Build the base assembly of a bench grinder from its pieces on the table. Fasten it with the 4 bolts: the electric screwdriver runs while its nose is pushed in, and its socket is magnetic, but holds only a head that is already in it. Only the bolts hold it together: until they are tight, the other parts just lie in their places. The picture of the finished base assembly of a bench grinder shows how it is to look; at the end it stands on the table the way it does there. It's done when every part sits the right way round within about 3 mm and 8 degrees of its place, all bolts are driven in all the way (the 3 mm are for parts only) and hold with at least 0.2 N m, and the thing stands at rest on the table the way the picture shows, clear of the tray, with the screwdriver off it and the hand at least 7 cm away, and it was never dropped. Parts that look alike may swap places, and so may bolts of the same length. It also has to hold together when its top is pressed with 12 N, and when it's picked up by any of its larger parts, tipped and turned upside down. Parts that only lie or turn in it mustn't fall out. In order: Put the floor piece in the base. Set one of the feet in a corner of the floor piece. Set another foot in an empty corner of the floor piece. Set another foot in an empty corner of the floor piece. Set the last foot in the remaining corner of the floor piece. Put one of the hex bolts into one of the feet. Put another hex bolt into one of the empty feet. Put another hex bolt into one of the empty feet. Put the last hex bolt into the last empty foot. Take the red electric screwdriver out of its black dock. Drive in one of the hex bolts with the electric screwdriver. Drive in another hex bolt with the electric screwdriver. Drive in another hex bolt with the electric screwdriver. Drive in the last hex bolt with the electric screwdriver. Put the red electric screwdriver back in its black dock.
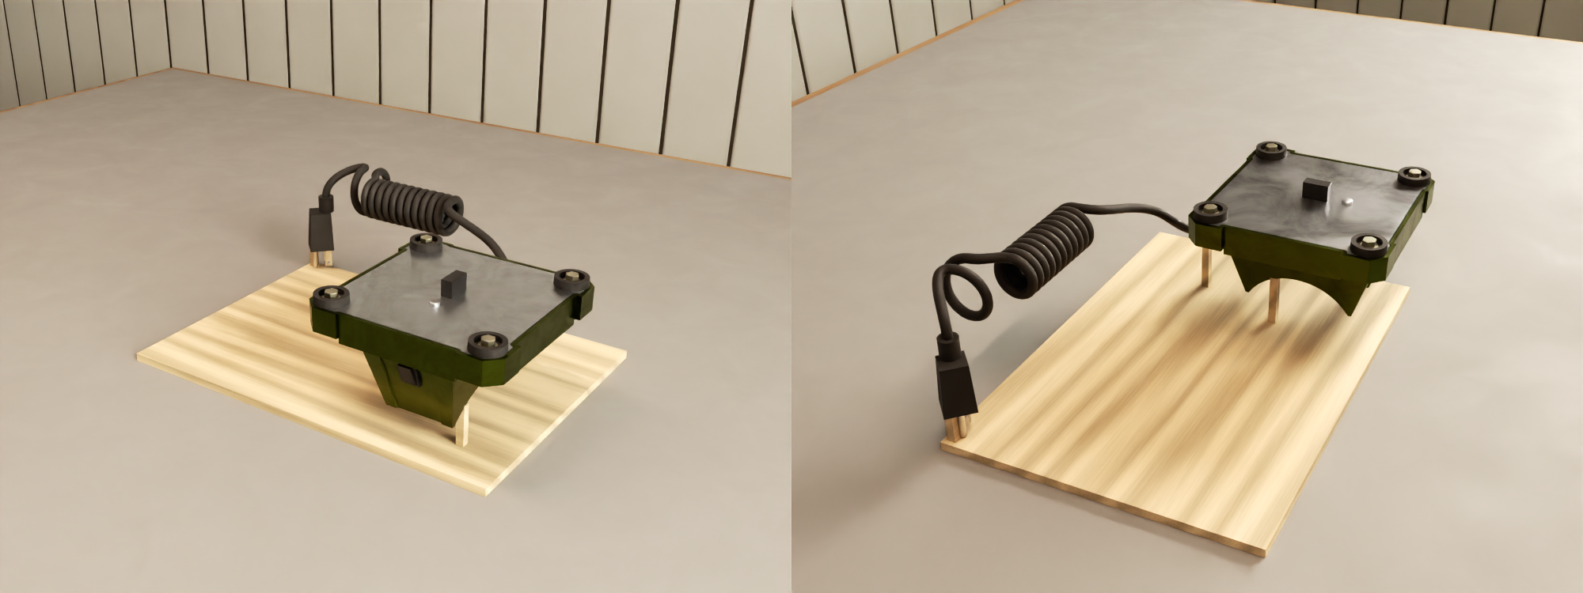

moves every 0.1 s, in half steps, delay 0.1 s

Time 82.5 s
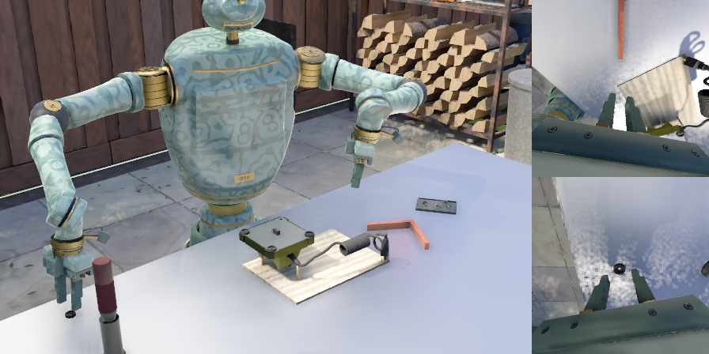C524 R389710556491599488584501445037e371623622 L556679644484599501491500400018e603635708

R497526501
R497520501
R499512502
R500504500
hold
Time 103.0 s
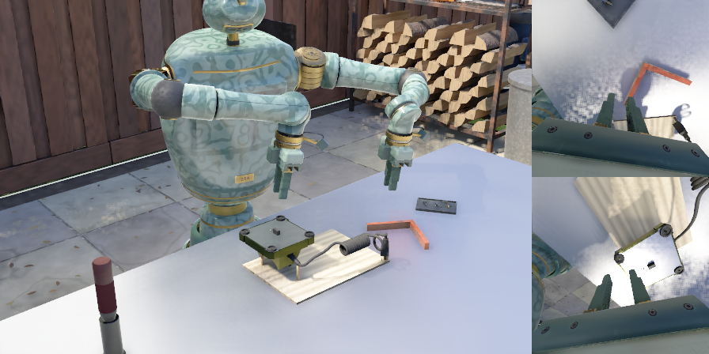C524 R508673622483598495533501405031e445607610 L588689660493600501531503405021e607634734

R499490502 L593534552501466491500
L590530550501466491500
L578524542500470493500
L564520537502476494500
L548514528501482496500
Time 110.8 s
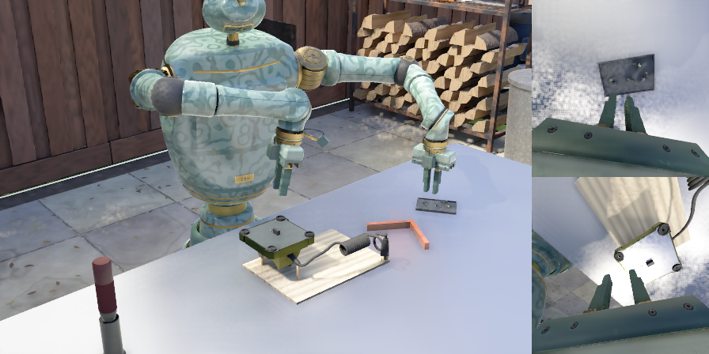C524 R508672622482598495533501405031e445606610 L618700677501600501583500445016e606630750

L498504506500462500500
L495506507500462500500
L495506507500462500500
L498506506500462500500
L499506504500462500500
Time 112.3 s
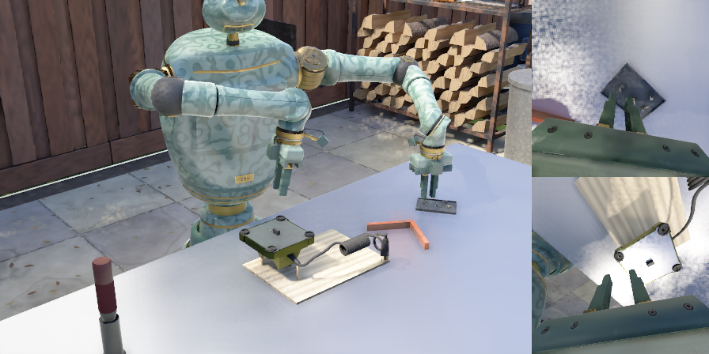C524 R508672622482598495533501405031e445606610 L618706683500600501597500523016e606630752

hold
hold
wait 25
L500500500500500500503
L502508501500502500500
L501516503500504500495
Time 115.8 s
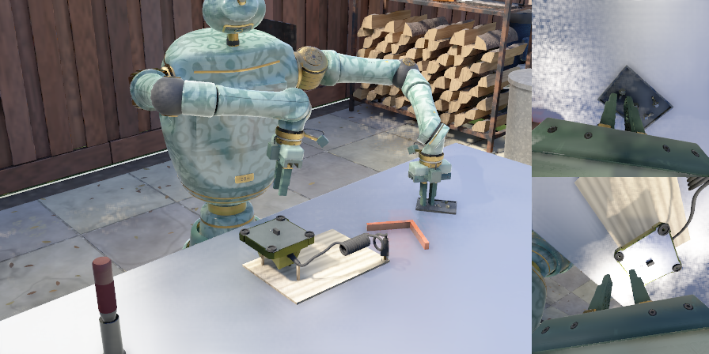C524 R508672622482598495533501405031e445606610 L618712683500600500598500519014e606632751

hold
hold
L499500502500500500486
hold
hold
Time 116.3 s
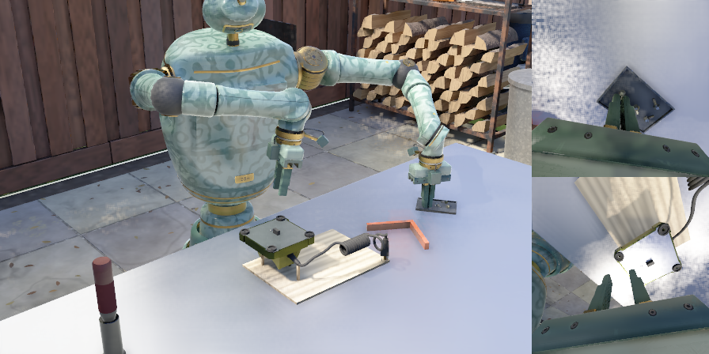C524 R508672622482598495533501405031e445606610 L618713683500600500598500519003e606632751

L498498499
hold
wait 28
L500496500
L499486502
L495474497499498502500
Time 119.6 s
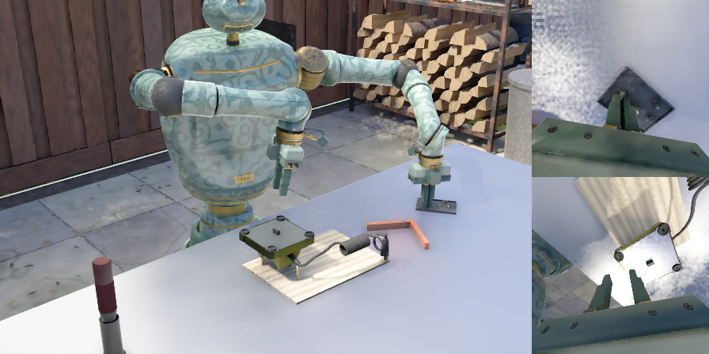C524 R508672622482598495533501405031e445606610 L618712683500600500598500519004e606632751

L483462486499494504500
L467458470500486510500
L448464452499480516500e506502470
L434472440498474520500
L427474433499470523500
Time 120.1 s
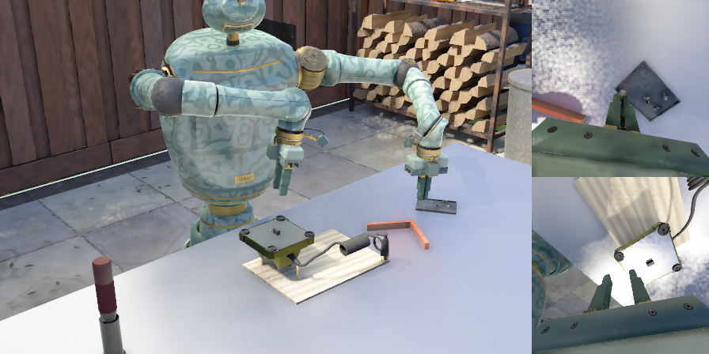C524 R508672622482598495533501405031e445606610 L610704675492600499595508531004e607632746

L424474431499470523500
L424472431500470524500
L426472432500472524500
L429474434502472526500
R500498500 L429474434504470527500
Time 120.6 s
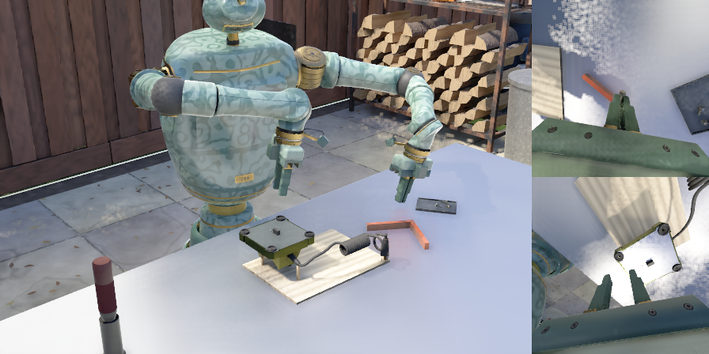C524 R508672622482598495533501405031e445606610 L590697658471596494579527555004e607636731

R502498497501500496500 L427474433504472527500
R505496493501498491504 L427472430505472525500
R507494490500496486500 L424470431506472526500
R511494488499494480500 L423468432508474527500
R516490484499494473500 L424468433509474526500
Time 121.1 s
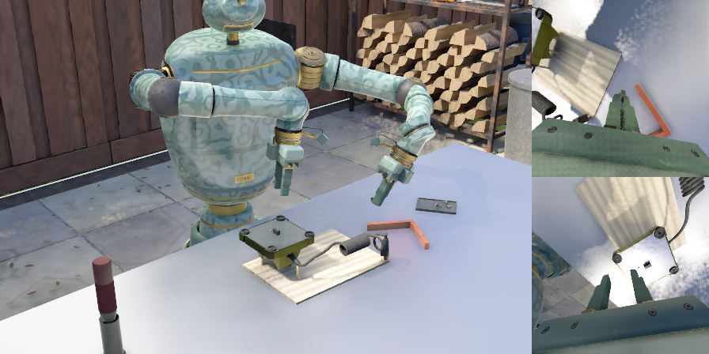C524 R509671620490599495535499406035e441607609 L569691641451586490553539575004e604640715

R518488481500494468500 L426470432509474526500
R520486478499492466500 L427470430511476527500
R520486478498490464500 L427470430512476528500
R520484475499490463500 L424472431512476528500
R520484478499492463504 L424472433512478528500
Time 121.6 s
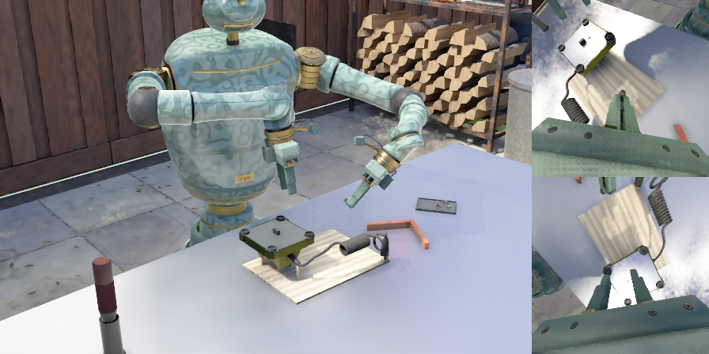C524 R515667614524597494540485409035e428613605 L546683621432572485521539590004e597642698

R520484478498492464500 L429472437513480526500
R520484478496492463500 L438472443515482525500
R518484478496492463500 L447478449512484521500
R515484481497494469500 L456482458509488518500
R514486483496496473500 L467486467505490513500
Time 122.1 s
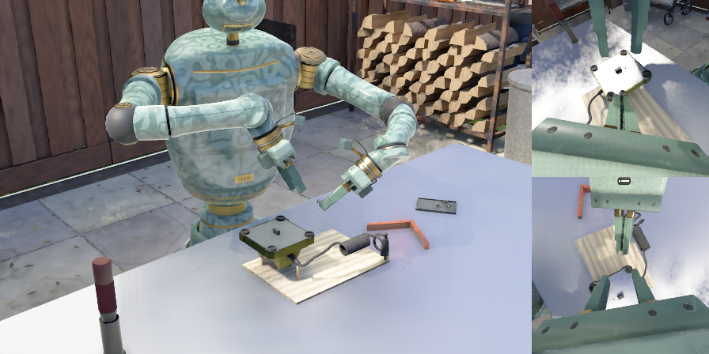C524 R519663608551586494539471413039e417622604 L531677608421559483501529596004e588644685

R515490486498496479503 L477490477506492509500
R512496489497496483500 L483492486504496505500
R510500492499498487496 L488494492502498504500
R507506497
R504508498499500497500
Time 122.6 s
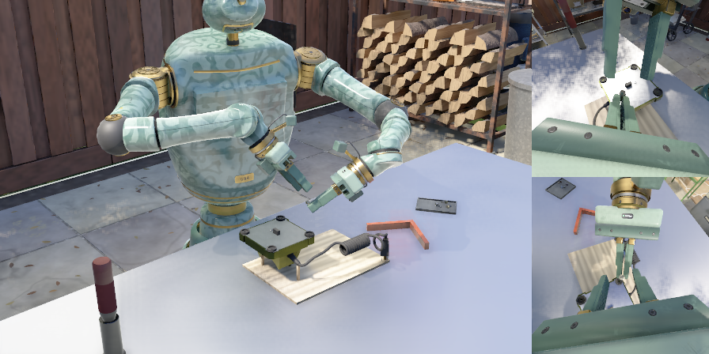C524 R522662605564576495536463414038e414628605 L525675603418555481495525597004e584644681

hold
hold
hold
hold
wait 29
R502500501500500500489
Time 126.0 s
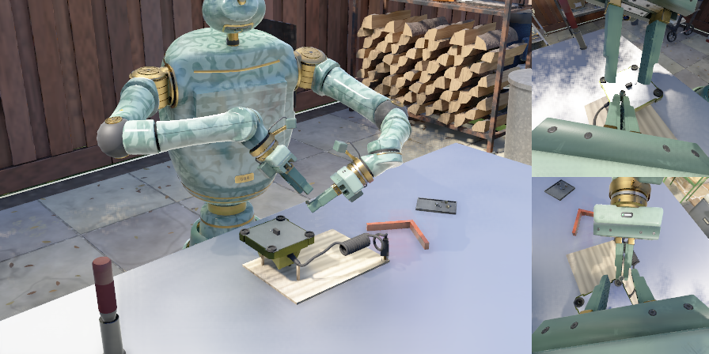C524 R523663605565576494536463414038e414628605 L525675603418554481495525597004e585644681

R503504499
R504510501499500497487
R506516499
R507518497499500497500
R506516499
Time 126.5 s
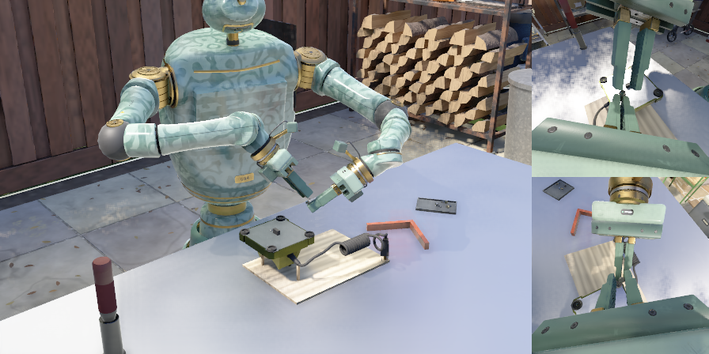C524 R524666604566575494535462414016e415631605 L525675603418555481495525597004e585644681

R503510499
R500504500
R500502500
R500500500500500500493
hold
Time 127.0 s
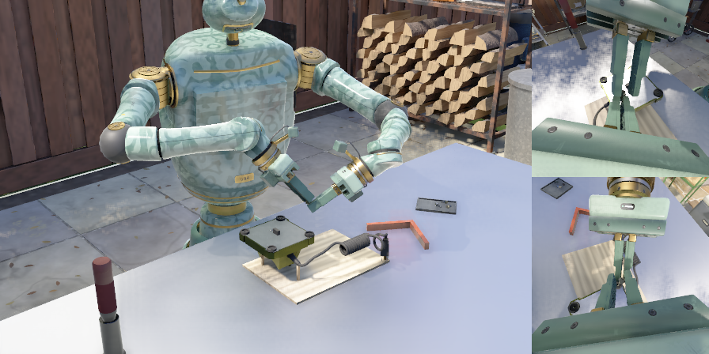C524 R525668604566575494535462414016e415632605 L525675603418555481495525597004e585644681

R499498502
hold
R499500502
R500502500
R502506501
hold
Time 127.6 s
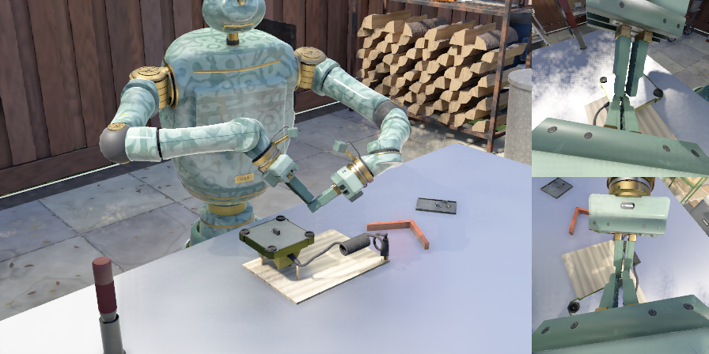C524 R525668604566575494535462414008e415632605 L526675603418555481495525597004e585644681

hold
R500502500500500500491
hold
hold
hold
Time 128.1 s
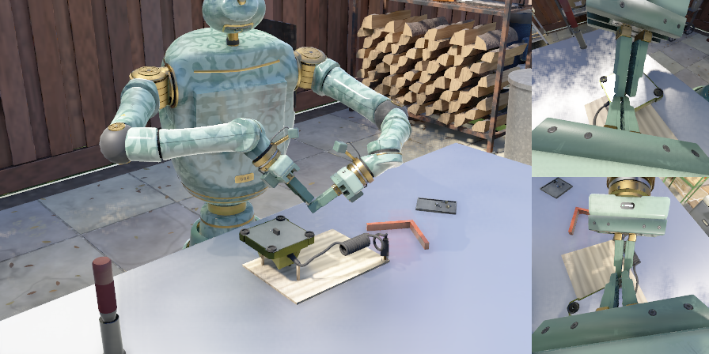C524 R525668604566575494535462414007e415632605 L526675603419555481495525597003e585644681

hold
hold
hold
hold
hold
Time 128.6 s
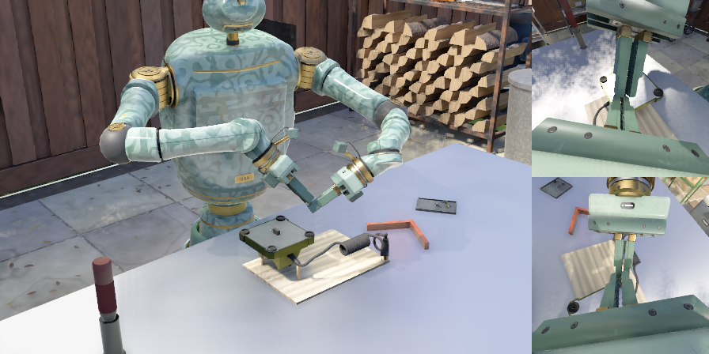C524 R525668604566575494535462414007e415632605 L525675603418555481495525597003e585644681

hold
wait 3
L499498502499500502515
L499498502499500502512
hold
hold
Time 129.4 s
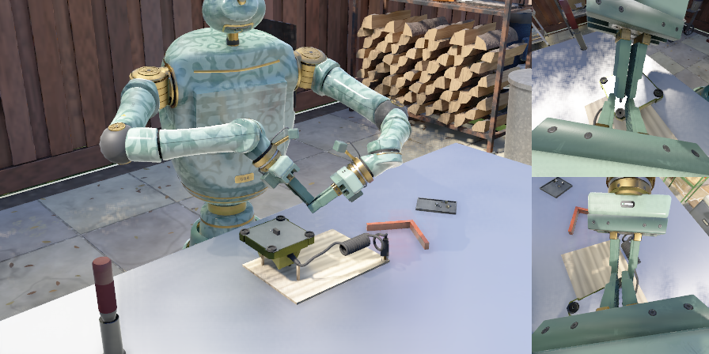C524 R525669604566575494535462414007e415632605 L525675603418554481495526597015e585644682

R499496502 L502500501
R493490503 L509496501
R486484503501500503500 L518494505501500498500
R474494489504500508500 L533498515503500495500
R460512473509500516500 L548504526506498492500
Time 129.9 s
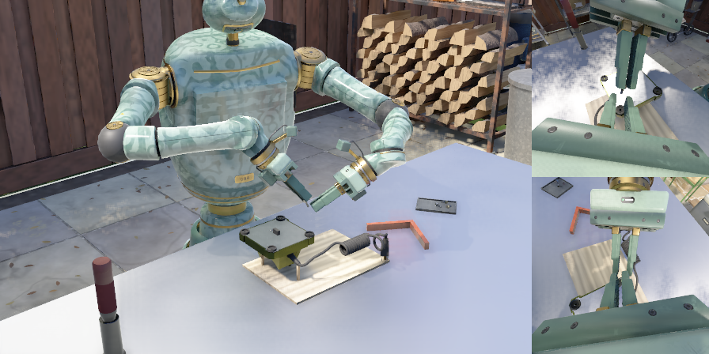C524 R522667603564576495536464414007e413631605 L529674604419556482495525597015e586643683

R447528457513500523500 L562512540511496484500e535474534
R439534448515498527500 L571520556518496478500
R432536444516498530500 L578526566521494473500
R429536441515500532500 L583530569520492470500
R437532447514502529500 L587530572520492470500
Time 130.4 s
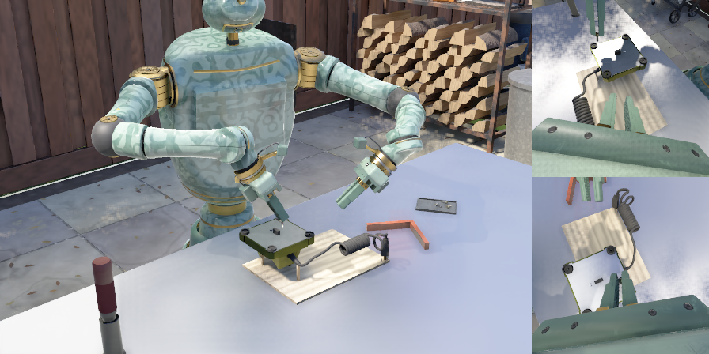C524 R506676589544590507543486411007e411627605 L549679619433573486493512599015e597636695

R449528458510500524500 L587530572520492470500
R464522468506500519500 L587526572522492469500
R476516479504500515500 L587526572520490468500
R491510489503500509500 L587524572518490466500
R501506498 L585524573517490468500
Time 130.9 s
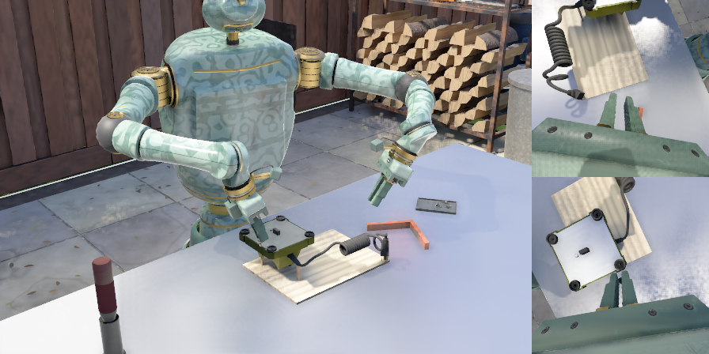C524 R497682581530595514544499410007e415625605 L572686637457590495485498599015e604630708

R505504503 L587526572517488468500
L588528573517488468500
L588526570515488467500
L588526570514488466500
L588526570512488465500
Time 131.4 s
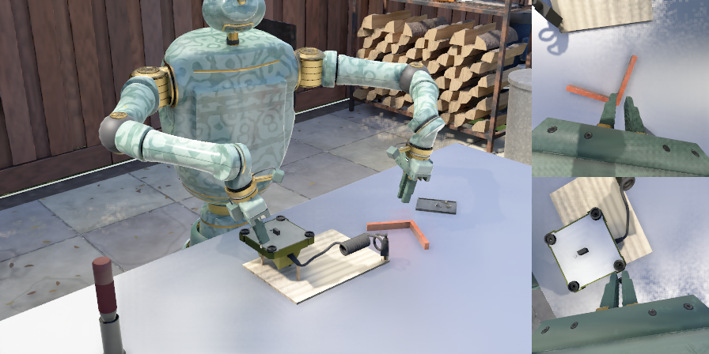C524 R498682581529595514544500410007e415626604 L595692656485599505472491596015e607627721

L589524568511488466500
L591522570511488466500
L591522570509486465504
L586520566509488465500
L581516563508488467497
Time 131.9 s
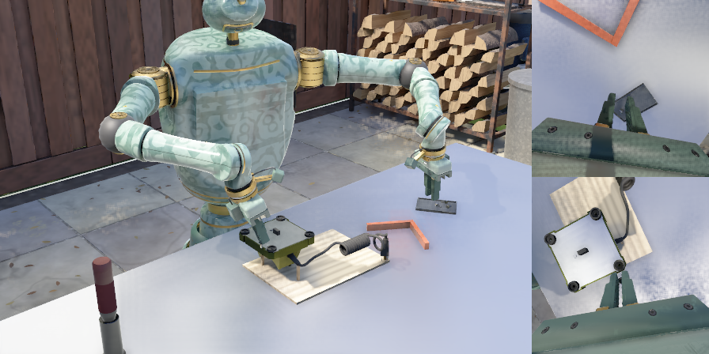C524 R498682581529595514544499410007e415626604 L618698674515598514458494591019e608627733

L569516555505490472500
L556516549504492476500
L541514536504496481500
L530514523502496487500
L517514514500498493500
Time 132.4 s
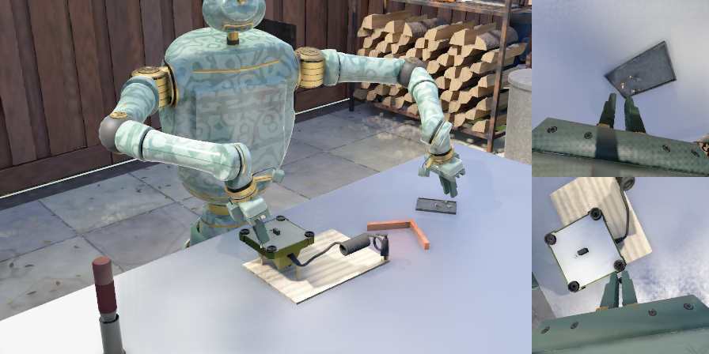C524 R498682581529595514544499410007e415626604 L632703685533593519451500587016e608628739

L507512507
L499508504
hold
hold
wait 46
L500500500500500500503
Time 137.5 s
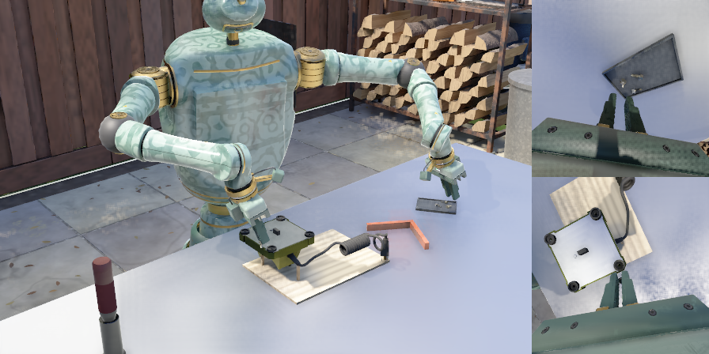C524 R498682581529595514544499410007e415626604 L633705685534592518451500587016e608629740

R503500502 L500506500500498500500
R509500504 L499514502500496500495e500498490
R513500506 L499522502500496500500
R512500508 L499526502
R512504508 L498524503500498500500
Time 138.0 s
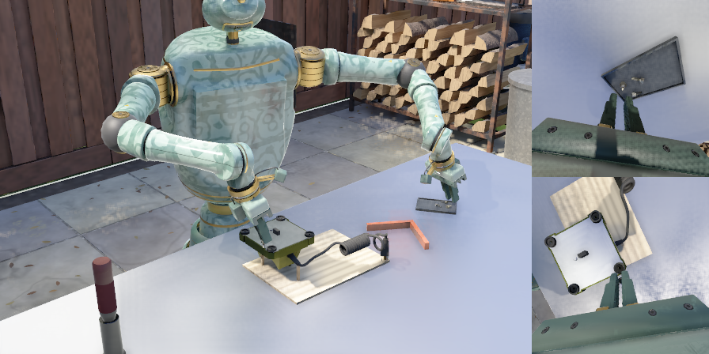C524 R500683582529595514544499410007e417625605 L632709686533592519449500586014e608630737

R514500507 L499514502
R514500507 L500506500
R512500508 L500502500500500500486
R508506506
R505510503
